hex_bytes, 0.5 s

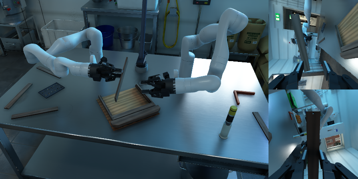R -81 603 911, 98 0 -19, -5 -96 -26, 30. L 52 641 844, -97 19 17, 20 98 8, 50. Camera 914, 0 61 79, 100 0 0

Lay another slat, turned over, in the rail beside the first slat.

800800800800800800C1E7BE6B09019FA88E66668B
